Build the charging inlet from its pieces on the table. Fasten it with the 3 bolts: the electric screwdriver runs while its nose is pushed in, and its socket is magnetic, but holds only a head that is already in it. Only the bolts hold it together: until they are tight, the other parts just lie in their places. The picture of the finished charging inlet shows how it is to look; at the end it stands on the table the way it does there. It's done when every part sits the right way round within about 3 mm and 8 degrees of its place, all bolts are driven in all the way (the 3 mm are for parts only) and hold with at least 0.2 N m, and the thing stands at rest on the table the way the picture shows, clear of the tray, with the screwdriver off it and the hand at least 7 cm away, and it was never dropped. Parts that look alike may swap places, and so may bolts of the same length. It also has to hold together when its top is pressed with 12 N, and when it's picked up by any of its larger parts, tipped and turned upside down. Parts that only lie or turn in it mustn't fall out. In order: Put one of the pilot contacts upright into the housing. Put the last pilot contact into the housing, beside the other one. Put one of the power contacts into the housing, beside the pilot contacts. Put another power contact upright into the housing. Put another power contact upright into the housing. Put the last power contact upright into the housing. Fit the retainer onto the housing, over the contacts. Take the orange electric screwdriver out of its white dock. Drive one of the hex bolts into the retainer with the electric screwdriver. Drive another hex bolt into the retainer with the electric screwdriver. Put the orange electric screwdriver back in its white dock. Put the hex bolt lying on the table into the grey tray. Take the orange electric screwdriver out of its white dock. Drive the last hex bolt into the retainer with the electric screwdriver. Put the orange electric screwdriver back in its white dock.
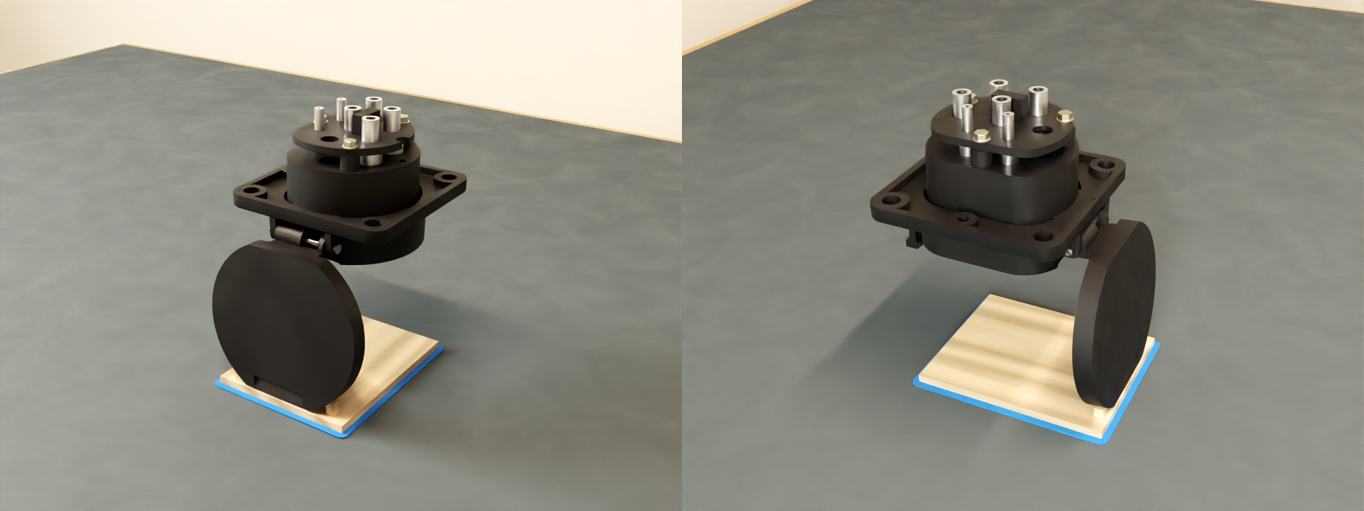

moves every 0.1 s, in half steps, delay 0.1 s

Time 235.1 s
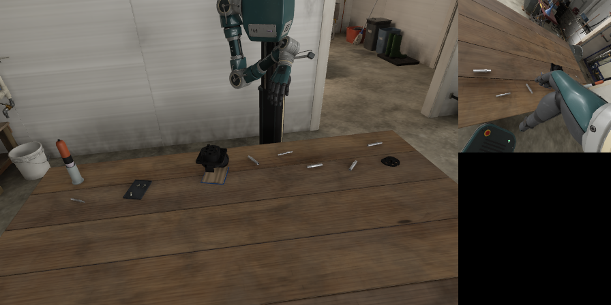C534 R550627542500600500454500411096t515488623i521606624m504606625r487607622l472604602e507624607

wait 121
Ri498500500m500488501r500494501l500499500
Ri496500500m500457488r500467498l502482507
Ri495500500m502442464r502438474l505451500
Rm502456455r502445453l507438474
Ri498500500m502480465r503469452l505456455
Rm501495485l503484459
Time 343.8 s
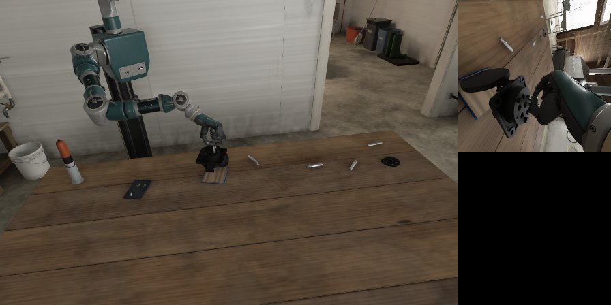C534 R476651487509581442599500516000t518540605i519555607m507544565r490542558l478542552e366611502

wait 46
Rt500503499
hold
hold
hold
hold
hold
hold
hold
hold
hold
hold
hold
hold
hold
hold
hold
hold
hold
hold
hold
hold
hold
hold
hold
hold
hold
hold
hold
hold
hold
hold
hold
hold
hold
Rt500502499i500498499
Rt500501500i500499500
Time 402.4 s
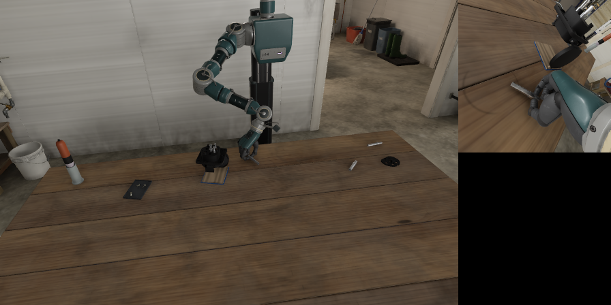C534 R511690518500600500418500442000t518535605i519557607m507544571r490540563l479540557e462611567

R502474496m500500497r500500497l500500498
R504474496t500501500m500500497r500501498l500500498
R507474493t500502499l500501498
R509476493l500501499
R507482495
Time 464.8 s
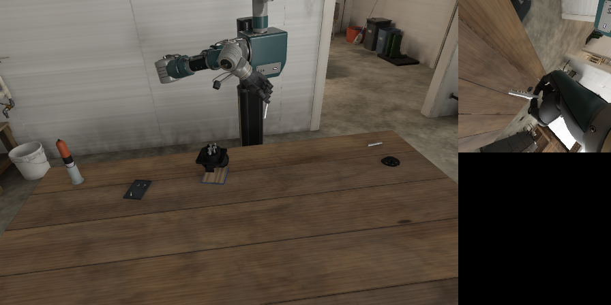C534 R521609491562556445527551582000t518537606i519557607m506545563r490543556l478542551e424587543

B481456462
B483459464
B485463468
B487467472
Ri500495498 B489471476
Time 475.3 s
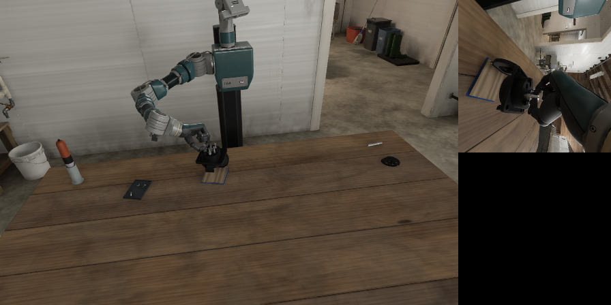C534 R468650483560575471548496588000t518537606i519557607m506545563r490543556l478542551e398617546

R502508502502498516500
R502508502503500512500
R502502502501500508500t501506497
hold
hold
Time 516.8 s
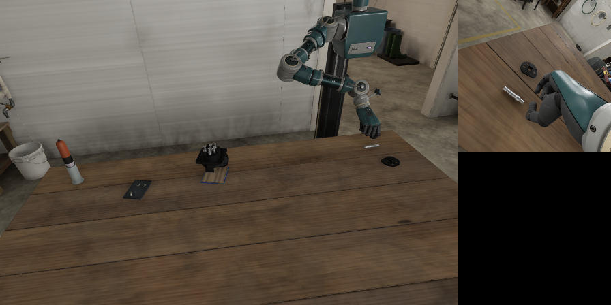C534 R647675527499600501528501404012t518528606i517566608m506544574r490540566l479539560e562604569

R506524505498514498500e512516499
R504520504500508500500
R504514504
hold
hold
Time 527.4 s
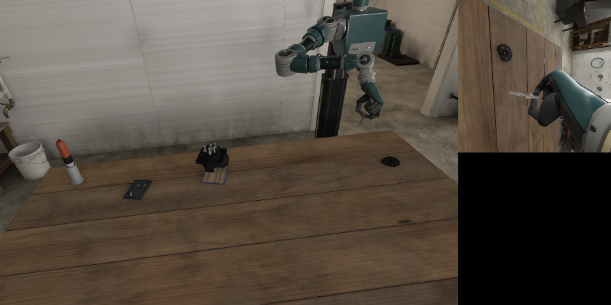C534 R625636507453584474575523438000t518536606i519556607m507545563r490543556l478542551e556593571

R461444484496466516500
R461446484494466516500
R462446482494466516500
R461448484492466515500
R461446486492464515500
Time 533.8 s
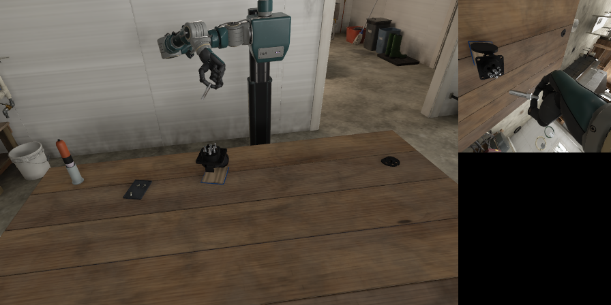C534 R475593498481555419585551514000t518536606i519556607m507545563r490543556l478542551e424577596

R502506502
R502518502e500520502
R502530502e500536500
R504542502e500548500
R502550502e500554500
R502560504e500562502
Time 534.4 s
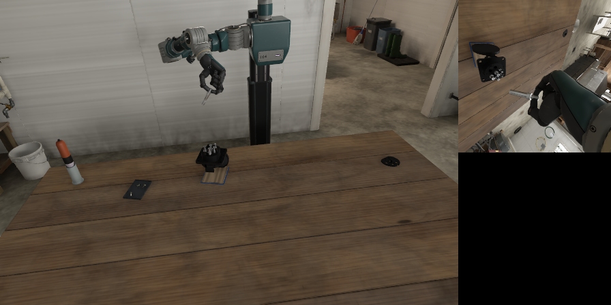C534 R475601498481555419585551514000t518536606i519556607m507545563r490543556l478542551e424586596

R502564504e500568502
R504568502e500572500
R504568502e498572500
R502564502e498568500
R502558502e496562500
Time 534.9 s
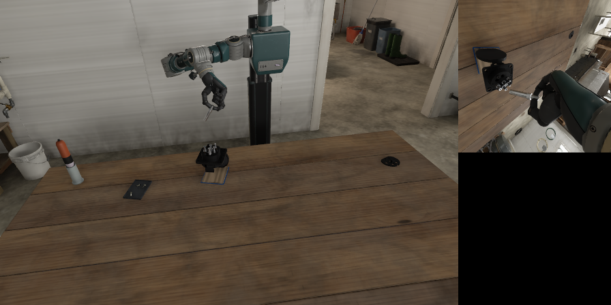C534 R475619498481555419585551514000t518536606i519556607m507545563r490543556l478542551e425605597

R502550502e496552500
R502540502e496542500
R502528502e496532500
R502514504
hold
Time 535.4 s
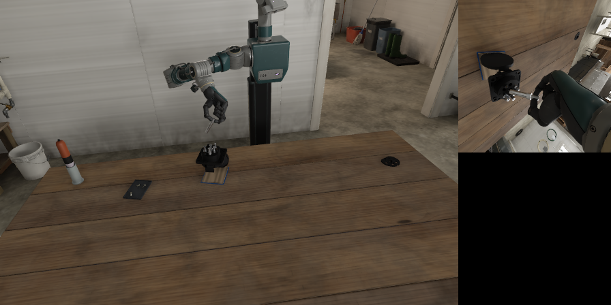C534 R475631498481555419585551514000t518536606i519556607m507545563r490543556l478542551e425615597

hold
hold
hold
hold
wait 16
R503500494
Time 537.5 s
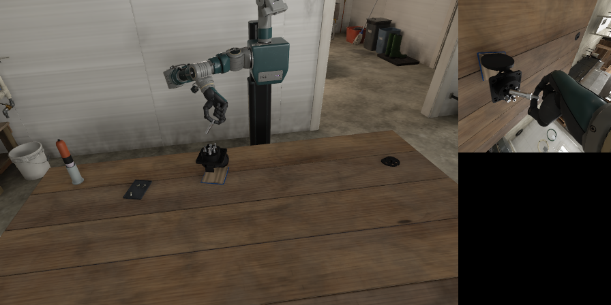C534 R475631499481555419585551514000t518536606i519556607m507545563r490543556l478542551e425614597

R502506480498498500500
R500512464496496500500
R499520454494496499500
R500524460494498499500
R502532480
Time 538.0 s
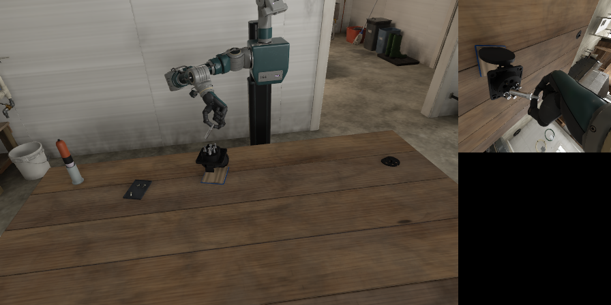C534 R475634490483553417585551515000t518536606i519556607m507545563r490543556l478542551e428617592

R502532496
R504526502
R504518502
R502514502
R502508502
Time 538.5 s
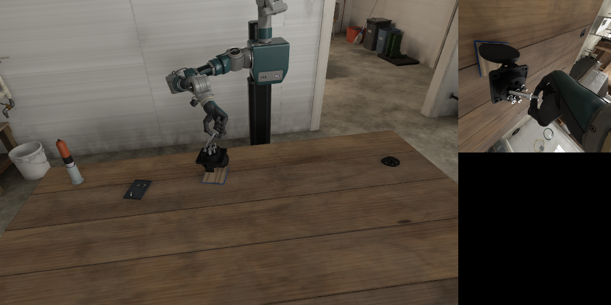C534 R475641488483552416585551514000t518536606i519556607m507545563r490543556l478542551e427619593

R504504502498500496500
R506502503501500490500
R504498504501500486500
R500496502504500482500i501494497
R496494502504500478500
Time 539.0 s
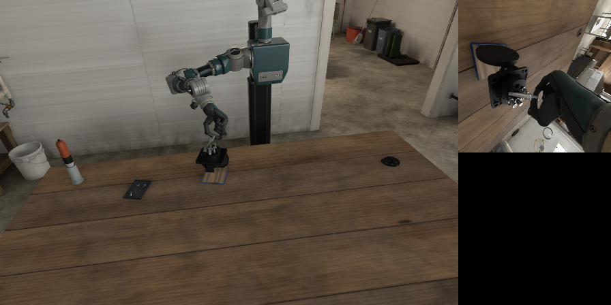C534 R476643489487554417588545515000t518536606i519556607m507545563r490543556l478542551e427620594

R492494501502500476500
R488494501503500474500
R488492499505500472500
R488494499505498472500
R488494499503498472500
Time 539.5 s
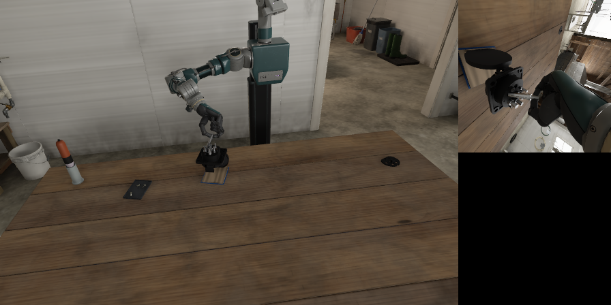C534 R473641488500559419596522516000t517535606i519556607m507545563r490543556l478542551e426621596

R488496501503500474500
R490496501504500478500
R492498501503500486500
R496502500501500490500
R498502502501500492500
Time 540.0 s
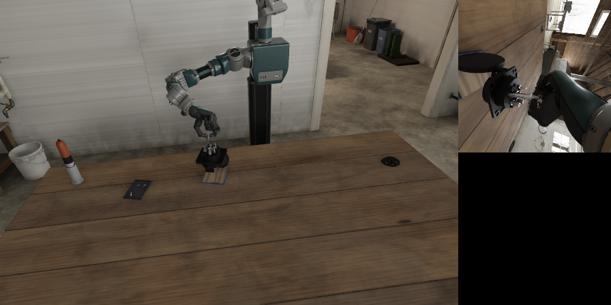C534 R470641488512560421598503517000t517535606i519556607m507545563r490543556l478542551e426623598

R500500502501500494500
hold
hold
hold
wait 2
R500500502500500498500
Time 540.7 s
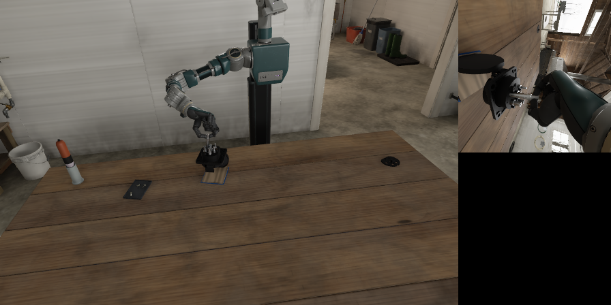C534 R470641487514560421599499517000t517535606i519556607m507545563r490543556l478542551e426623598

R498500502501500494500
R496502502503500490500e500500500
R496502502503500488500
R494502501501502488500
R496504502501502490500
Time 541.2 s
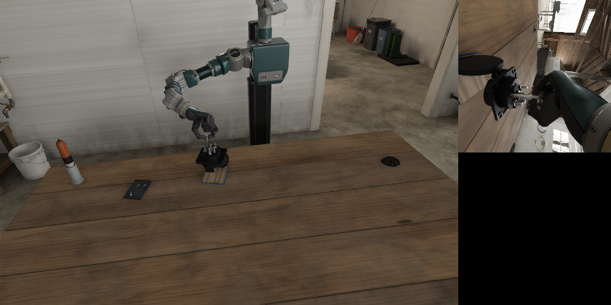C534 R469642487518560422598492517000t517535606i519556607m507545563r490543556l478542551e425623598

R496506502501500494500
R498508502
R500510502500500502500
R502508502
R502508502502500504500
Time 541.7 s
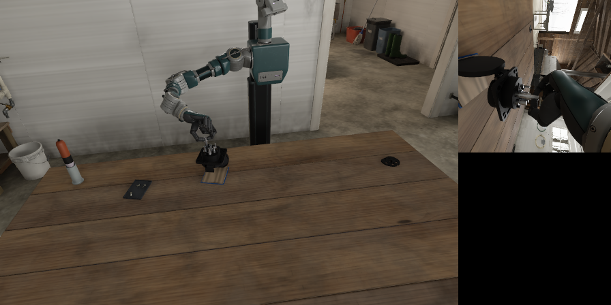C534 R468645487520560422598488516000t517535606i519556607m507545563r490543556l478542551e426625598

R502508502504500504500
R502508502509498507500
R502508502513498507500
R502508500513500507500
R502508502513500507500
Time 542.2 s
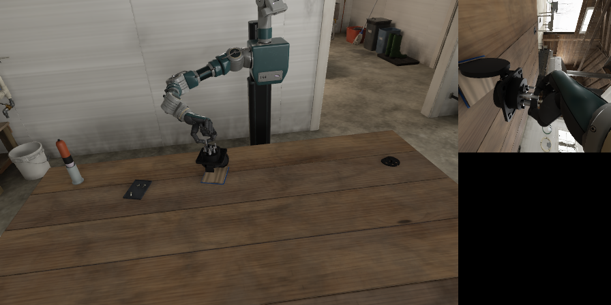C534 R468647487518566427598492516000t518535606i519556607m507545563r490543556l478542551e427624595

R502510502515498508500
R502508500515498508500
R502508500515500510500
R504508502515500510500
R502508502515500508500
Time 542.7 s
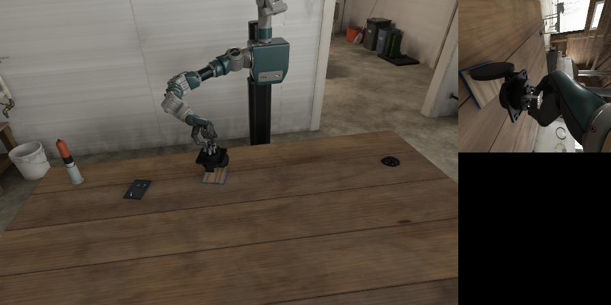C534 R468650487513576437599497517000t518535606i519556607m507545563r490543556l478542551e430624590

R502506502511500507500t501506497
R502502502510500505500
R502502502
R502500502502500502500
hold
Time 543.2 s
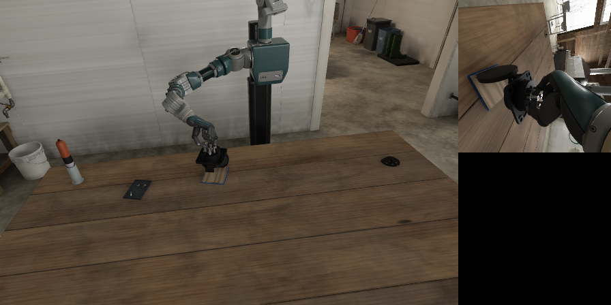C534 R468652488510582444599500517000t518535606i519556607m507545563r490543556l478542551e432623587

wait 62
Rt500506497
hold
hold
hold
hold
hold
hold
hold
hold
hold
hold
hold
hold
hold
Rt500503499i500497499
Rt500499500i500499500
R504498502i500501500
R504494502t500498500i500502500
R502486502t500498500i500503500
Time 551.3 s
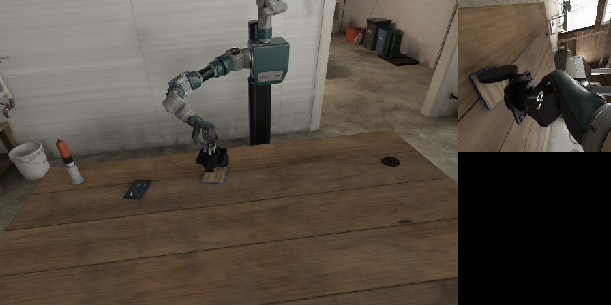C534 R468652488509582444599500517003t518534606i519557607m507545563r490543556l478542551e432623587

R502476502t500497500i500503500
R502470502m500500501
R502468500t500499500i499502500m500499505r500499504l500499501
R502472500t500501500i499502500m500499506l501498505
R504476502t500501500m500500506r500498507l501499504
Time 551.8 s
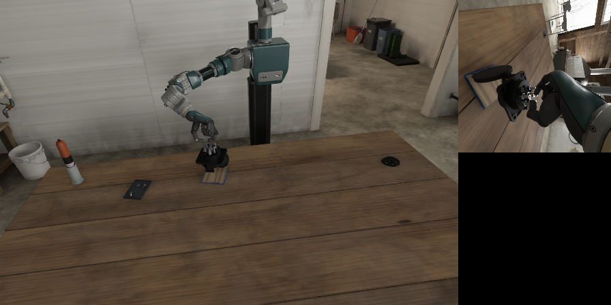C534 R468645487509582444599500517007t518531606i518561607m507544567r490542559l478540552e432621586

R504484502m500500506l501499503
R502492502m500499505r500501503l501498503
Rr500500502
Rr500500502l500499502
Rm499500501l500500501
Ri500500501
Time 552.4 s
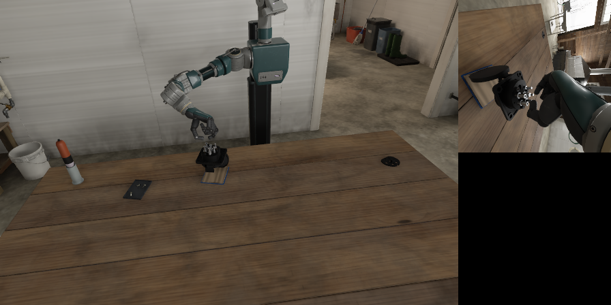C534 R468644487509582444599500517006t518532606i518562608m506543574r490541565l479538558e432621585

Rt500496505i498505507
Rt500484515i497519516
Rt501468518i496534516l500501501
Rt499465512i498533508
Rt498472502i501520500
Rt497486498i502510498
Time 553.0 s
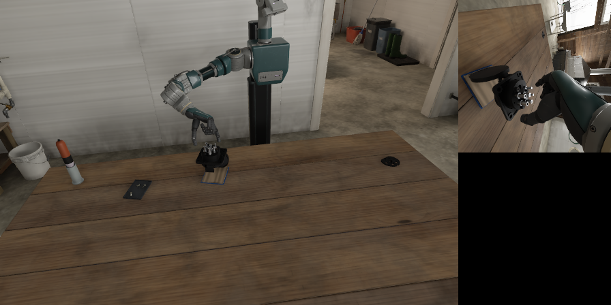C534 R468644487509582444599500517063t517494625i514601625m506543574r490541565l478539559e432621586

Rt498494498
hold
hold
hold
hold
R504492502
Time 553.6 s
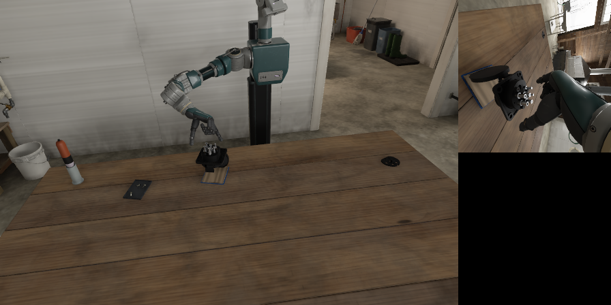C534 R468644487509582444599500517072t515488623i515606624m506543574r490541565l478539559e432621586

R508486503t500506502i500499501
R518478506504502500500t500513502i500493502e503486492
R527472507510504501500t500516501i500489501
R545468512516508502500t500512500i500486501
R563472518522510502500t500509500i500488500
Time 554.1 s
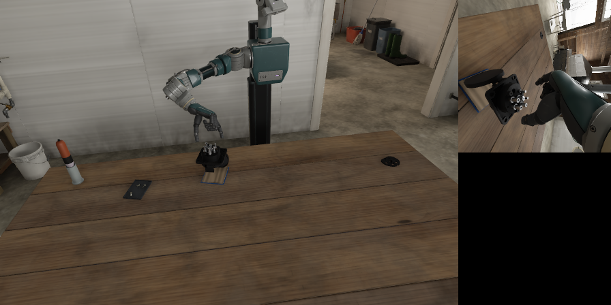C534 R473638489507586449599500514050t515504625i516593625m506543574r490541565l478539559e433618583

R574480521526512503500t500511500i500488500
R580488520530514503500t500514500i500488500
R584494522532514503500t500512500i500488500
R586494525532514501500t500509500i500488500
R586496525532514499500t500499500i500498500e532490465
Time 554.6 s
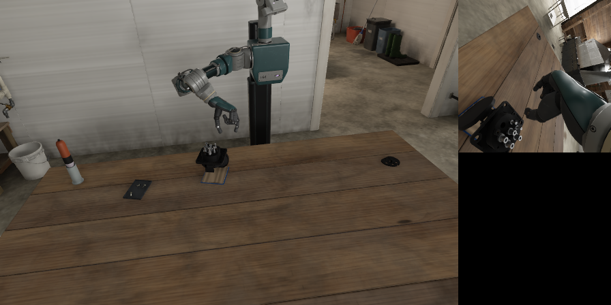C534 R494636495500597474600500501024t515520625i516575626m506543574r490541565l478539559e441616574

R584496524530514499500t500504499i500494499m500500499r500500499l501500499
R574498521526514499500t501511498i501488498m501500497r500500497l501500497
R565498516522510498500t501515497i501485497
R547500513518508498500t501513497i501488497m500500497r500500497l501500497
R531498509512506497500t499495501i498506501m500500503r500500503l500500502
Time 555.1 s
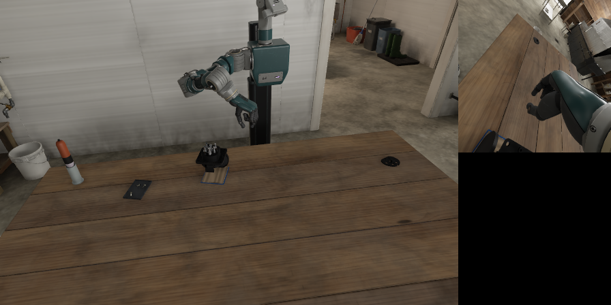C534 R512636500500600497600500491004t516533622i517560623m507543571r490541562l479539556e449614567

R516498506m500500502r500499503
Rm500500502r500500502l500500503
R504500502500500500500i500503501m500500501r500500501
Rl500500501
hold
